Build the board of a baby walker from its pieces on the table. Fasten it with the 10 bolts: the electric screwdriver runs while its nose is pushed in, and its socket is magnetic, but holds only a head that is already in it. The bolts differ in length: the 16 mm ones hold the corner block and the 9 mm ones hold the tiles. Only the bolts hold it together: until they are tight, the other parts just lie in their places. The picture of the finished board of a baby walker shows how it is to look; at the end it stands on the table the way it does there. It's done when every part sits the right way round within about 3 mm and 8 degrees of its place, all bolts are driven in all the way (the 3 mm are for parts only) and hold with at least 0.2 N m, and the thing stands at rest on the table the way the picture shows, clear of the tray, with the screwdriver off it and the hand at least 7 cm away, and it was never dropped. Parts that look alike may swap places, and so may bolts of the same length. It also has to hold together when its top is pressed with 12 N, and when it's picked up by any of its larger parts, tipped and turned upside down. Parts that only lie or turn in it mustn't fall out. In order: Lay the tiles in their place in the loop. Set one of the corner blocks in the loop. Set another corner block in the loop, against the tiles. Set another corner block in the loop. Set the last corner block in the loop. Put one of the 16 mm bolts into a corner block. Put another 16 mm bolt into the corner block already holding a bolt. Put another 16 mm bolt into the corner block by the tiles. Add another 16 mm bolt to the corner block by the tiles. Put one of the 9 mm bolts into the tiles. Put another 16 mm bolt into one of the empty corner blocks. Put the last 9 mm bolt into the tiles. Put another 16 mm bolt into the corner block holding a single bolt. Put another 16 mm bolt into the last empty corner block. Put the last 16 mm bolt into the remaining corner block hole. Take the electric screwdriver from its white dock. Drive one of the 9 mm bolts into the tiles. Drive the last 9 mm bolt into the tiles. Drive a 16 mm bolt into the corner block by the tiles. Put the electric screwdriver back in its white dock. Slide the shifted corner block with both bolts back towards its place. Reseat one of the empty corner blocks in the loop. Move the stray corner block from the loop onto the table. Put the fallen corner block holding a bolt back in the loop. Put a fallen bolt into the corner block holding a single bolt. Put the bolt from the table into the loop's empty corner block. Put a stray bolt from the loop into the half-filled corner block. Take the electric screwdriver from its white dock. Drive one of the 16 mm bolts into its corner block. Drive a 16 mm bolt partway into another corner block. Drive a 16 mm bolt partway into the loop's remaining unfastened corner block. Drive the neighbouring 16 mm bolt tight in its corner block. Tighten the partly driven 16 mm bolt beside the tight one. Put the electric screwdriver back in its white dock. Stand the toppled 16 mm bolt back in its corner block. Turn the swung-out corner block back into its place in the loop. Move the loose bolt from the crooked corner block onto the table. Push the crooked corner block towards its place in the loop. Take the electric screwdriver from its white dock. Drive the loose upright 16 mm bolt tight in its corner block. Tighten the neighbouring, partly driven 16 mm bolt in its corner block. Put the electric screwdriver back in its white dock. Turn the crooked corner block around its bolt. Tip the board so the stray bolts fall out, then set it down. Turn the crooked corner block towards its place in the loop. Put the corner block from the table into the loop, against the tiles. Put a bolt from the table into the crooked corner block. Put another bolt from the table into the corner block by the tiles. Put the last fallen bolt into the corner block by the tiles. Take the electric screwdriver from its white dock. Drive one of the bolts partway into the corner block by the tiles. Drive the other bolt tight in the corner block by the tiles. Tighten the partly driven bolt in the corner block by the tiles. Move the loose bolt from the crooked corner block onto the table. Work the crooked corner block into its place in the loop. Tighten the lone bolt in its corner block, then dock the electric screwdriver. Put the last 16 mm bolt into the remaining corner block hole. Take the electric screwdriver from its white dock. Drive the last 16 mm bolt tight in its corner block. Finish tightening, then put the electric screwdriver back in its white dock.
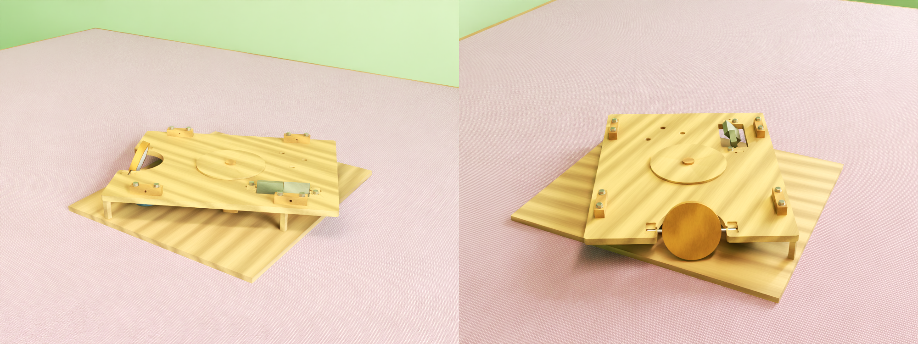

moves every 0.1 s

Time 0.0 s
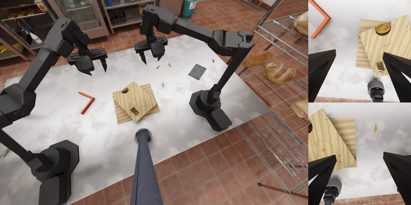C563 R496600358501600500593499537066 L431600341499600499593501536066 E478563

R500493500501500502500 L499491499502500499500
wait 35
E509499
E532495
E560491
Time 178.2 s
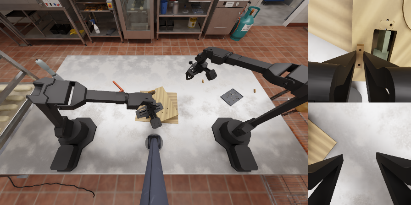C560 R557635370487598518574498567046 L494657307503600500591497540008 E500560

hold
hold
hold
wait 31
R499490502 L502498500500500499515
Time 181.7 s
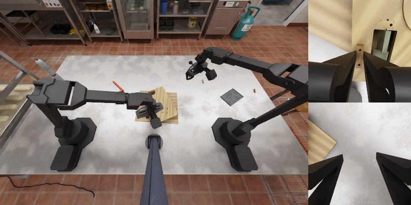C560 R557635370487598518574498567046 L494657307503600501591497540008 E500560

R501493506502498501500 L502494501500500498510
R504496510502496501500 L503490501
R512500517501493499500 L504488501500500497500
R519504522501489498505 L504487501
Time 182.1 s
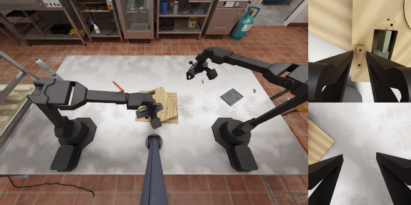C560 R558636371487598517571497571046 L494657307503600500592497540018 E500560

R528506527501485497500 L505480501501500496500
R534508530501482497500 L505470502
R539510533500481497497 L505457506501501495500
R542511534500480498500 L503445512502503494500
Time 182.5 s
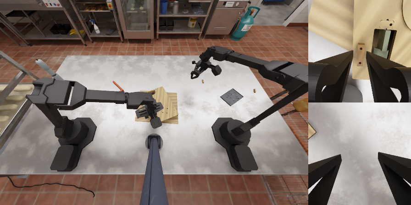C560 R569640379489598514554494584051 L493655307502600500592498540018 E500560

R544512532500480498507 L495446527502508494500
R544512529501479499500 L485454542503514494512
R545512527501479499500 L478463556503518494500
R546512526501479500500 L475469562504519493500
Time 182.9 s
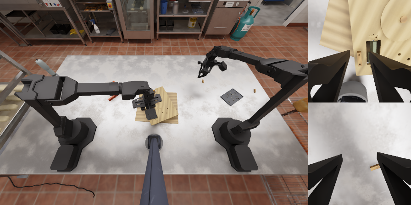C560 R583646388489599509530494595048 L490644317506600501597494525030 E500560

R546514524502480500500 L470474561505520494500
R545518521502482500500 L468477557506521494500
R536521515502486501500 L466477554507522495500
R525522510501491501500 L463479553507522495500
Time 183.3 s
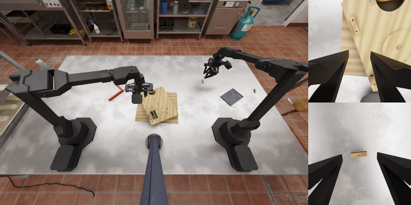C560 R598654393488599506508495600048 L479640336509600504600491500030 E500560

R513518506501495501500 L461480551508521496500
R505514502 L458482550508521496500
R501508501 L456482547509521497500
L454481544509521497500
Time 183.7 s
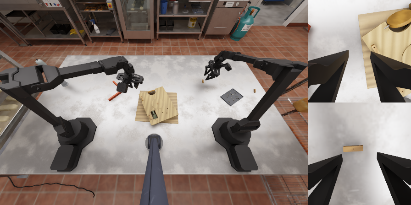C560 R602660394487599505504495600048 L466638352511599508596491473030 E500560

L452480542510521498500
L452481539510521499500
L454483534510519499500
L457484528509516500500
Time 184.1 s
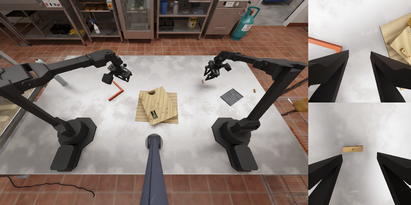C560 R602660394487599505504495600048 L450636364513598513586496449030 E500560

L466485520508513499500
L475486513506509499500
L486487507
hold
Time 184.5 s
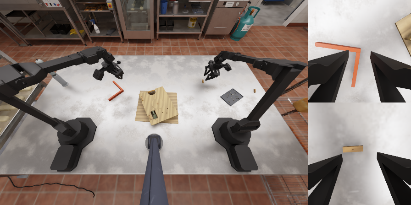C560 R602660394487599505504495600048 L441635370513598515579499438030 E500560

L499489501503501498500
L500489501
hold
hold
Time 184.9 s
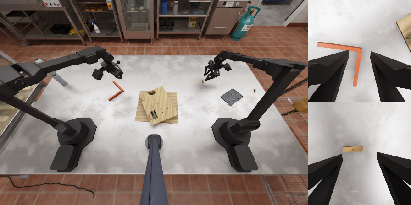C560 R602660394487599505504495600048 L440634370513598515578499438030 E500560

hold
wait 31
R500497502502500500503
R498496501502500498500
R495498499502500496495
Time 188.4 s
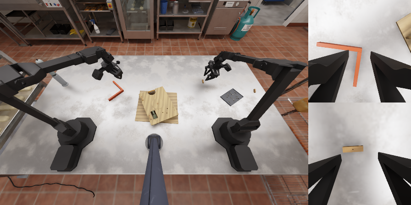C560 R602660394487599506504495600051 L440634370513598515578499438030 E500560

R492502496501500492500
R489507495500499490500
R490510495500499491500
R493513496501499493500
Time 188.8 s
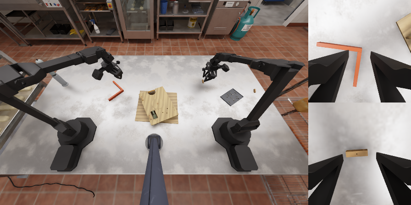C560 R599663392496600505504495600046 L440634370513598515578499438030 E500560

R497513498501499496500
R500510499
hold
hold
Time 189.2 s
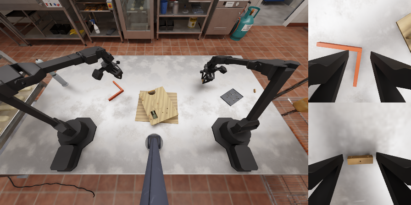C560 R598667391500600505503495600046 L440634370513598515578499438030 E500560

R500499501
R500499501501500500460
R500498501501500500460
R500498501501500500460
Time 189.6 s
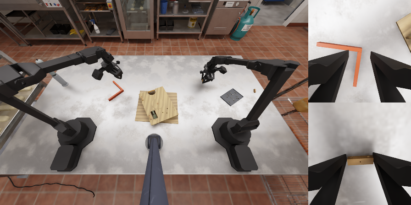C560 R598667391500600505503495600033 L440634370513598515578499438030 E500560

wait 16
R500495502
R499484504503500500500
R498470506504499500500
R493458509506495499500
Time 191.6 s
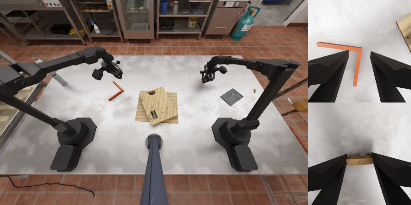C560 R599666391500600504503496600033 L440634370513598516578499438030 E500560

R486450514508490498500
R478459517509484496500
R473474518508481494500
R470482519509479493500
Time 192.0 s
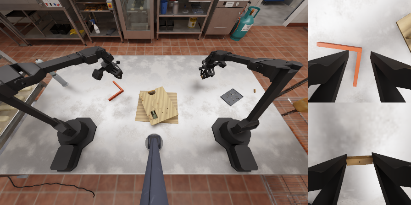C560 R593657394504599510486491599033 L440634370513598516578499438030 E500560

R469486519509478492500
R468489518509477492500
R466488518509477492500
R464487518510477493500
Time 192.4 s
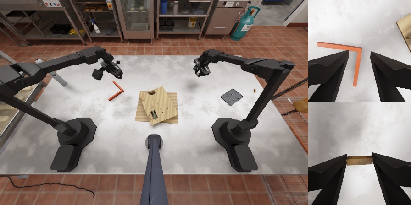C560 R583656398510598519461487591033 L440634370513598516578499438030 E500560

R463487517510478493500
R462487516510478493500
R461487515510478493500
R459487513510477493500
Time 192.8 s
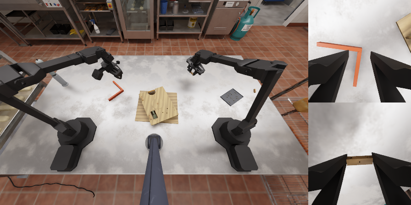C560 R571654401512595529438484577033 L440634370513598516578499438030 E500560

R458486512510477493500
R456485510510477493500
R455485509510478493500
R454485507510478494500
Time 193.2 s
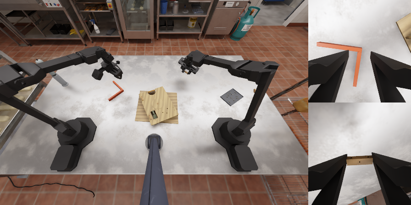C560 R559653403512591539420485558033 L440634370513598516578499438030 E500560

R454484505511478494500
R453483503511477494500
R451483502511477494500
R449482500511477494500
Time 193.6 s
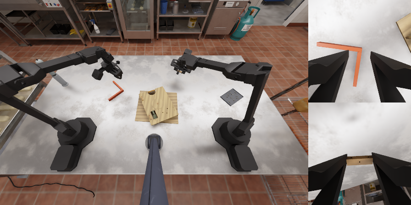C560 R545651402508586550407488535033 L440634370513598516578499438030 E500560

R447482499511478494500
R446481497512478494500 L504491503501501498500
R446481495512478494500 L508491504498502497500
R446479492512478494500 L515489504494503495500
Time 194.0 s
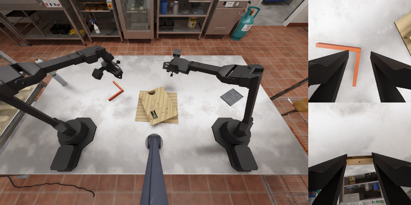C560 R529648400502580559401494510033 L441634370514598514577498436030 E500560

R447478490512478494500 L521488504491505493492
R447477488512478495500 L527484503489507490500
R448477486512478495500 L531480502487509488500
R447476484512478495500 L533478502487511487500
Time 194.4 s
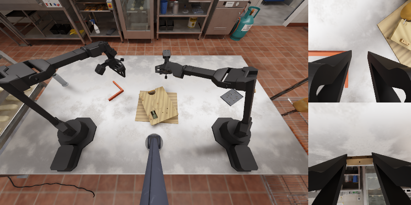C560 R513644395493574567401503486033 L449631370524597499571482432022 E500560

R447476481513479495500 L533476501487512486500
R446477478513479495500 L532475500488513485500
R446477475513478495500 L530475498489513485500
R447476473513478495500 L527478497491512485500
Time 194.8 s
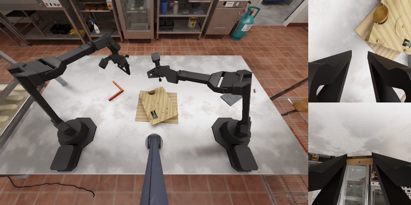C560 R498641387482567572408514464033 L459626369536591480556462426022 E500560

R447475472514479496500 L524483496493511487500
R448474469514479496500 L522491494494509489500
R448475465514479496500 L520499492496507491500
R449474461514479496500 L516503492
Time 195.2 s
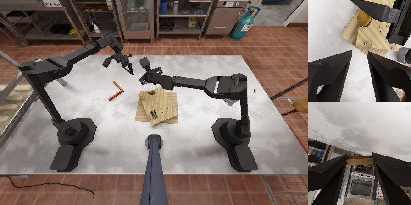C560 R482637377470559575419526447033 L465625367543585470545451425022 E500560

R450474459514480497500 L513504492
R454475461513481498500 L509503494
R460478466512484498500
R469481474509487499500
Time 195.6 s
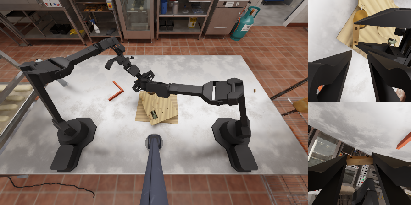C560 R469633364458552574433537436033 L467627366544585469543451424022 E500560

R478483482507491500500
R486484491
hold
R494486500
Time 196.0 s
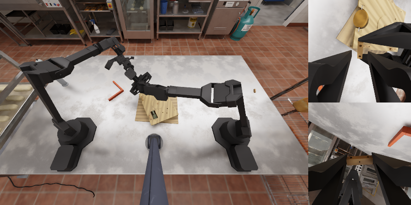C560 R466633361454550574437540433033 L467627366544585469543451424022 E500560

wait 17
R497487500502499502500
hold
hold
hold
hold
hold
hold
hold
hold
hold
hold
hold
L502496500
hold
hold
hold
hold
hold
hold
hold
hold
hold
hold
hold
hold
L502496500501500499503
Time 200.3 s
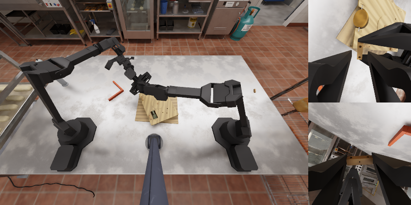C560 R465632361454550574437541434033 L467627366544585469543450425022 E500560

L503498499
L505502497500500499500
L506506495500500499496
L507509494
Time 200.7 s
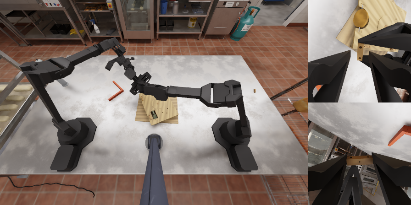C560 R465632361454550574437541434033 L467628365543585469543450425023 E500560

L508508494
L508507495500500498500
hold
hold
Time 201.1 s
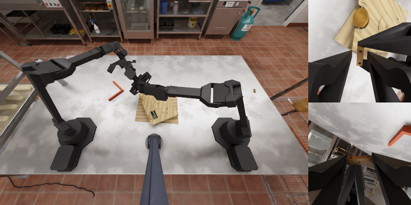C560 R465632361454550574437541434033 L469632364544584469543450425021 E500560

L503498499
L503497499500500499479
hold
hold
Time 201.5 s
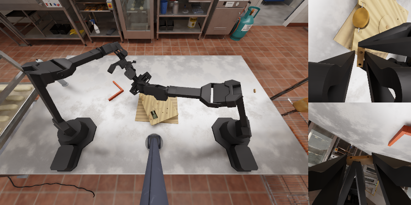C560 R465632361454550574437541434033 L469632363544584468543449425009 E500560

hold
hold
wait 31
R497485500502499503515 L502494500501500499500
R498482500502500503513 L502491500502500498500
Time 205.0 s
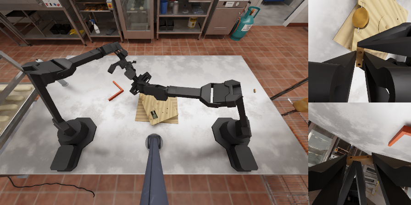C560 R465632361454550574437541434037 L469632363544584468543449425008 E500560

R499480500 L502489501
L502488501
R501477497
R504471492501500504500
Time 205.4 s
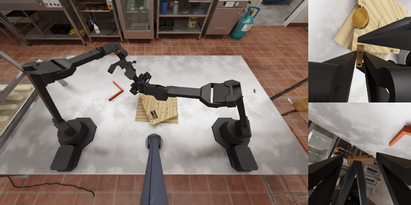C560 R465632361455549574437541434046 L469632363544584468543449426008 E500560

R510467487499501505500
R517465485495505507500
R522468489491508509500 L501484502
R526476499487512510500 L499476504503500497500
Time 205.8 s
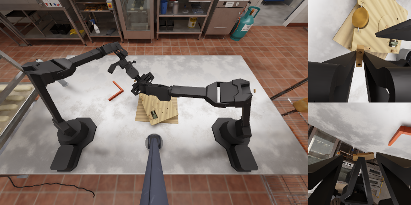C560 R470630357457553573432534435046 L469632363544584468543449426008 E500560

R525481508485514511500 L499473505501499495500
R523481514484516512500 L500478504495499493500
R521481515484516513500 L505484500489498491500
R518481512484516514500 L510493495484497489500
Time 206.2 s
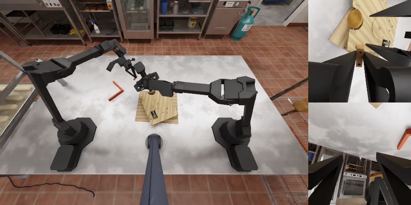C560 R477632360464564568420516443046 L469629364549579462541441430008 E500560

R515479509484515514500 L515501491481496487500
R514479507483515514500 L519501490481495486500
R514479507483515514500 L519501490480495485500
R514478506483515514500 L519500492480494485500
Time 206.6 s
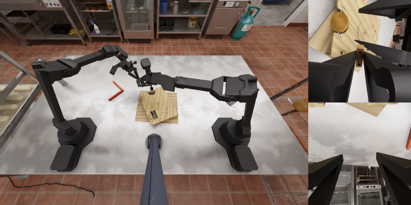C560 R483635362469574560410498456046 L475631360561562450535423447008 E500560

R512478505484515514500 L518499496481493485500
R511478504484515514500 L516498499481492485500
R509478502484515514500 L514497502481491485500
R508478501483514514500 L513496504482491485500
